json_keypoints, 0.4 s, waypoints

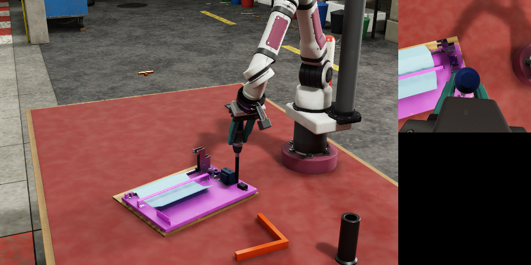R 277 76 914, -1 -48 -88, -100 2 -1, 30. Camera 795 1218 1456, -31 -87 -38, -94 34 -2
{"arm": {"points": [277.7, 132.9, 1019.4, 301.9, 75.2, 914.1, 252.2, 76.2, 913.8]}}

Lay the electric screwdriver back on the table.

{"arm": {"points": [277.4, 132.0, 1023.8, 287.3, 75.1, 918.1, 267.3, 75.6, 917.9]}}
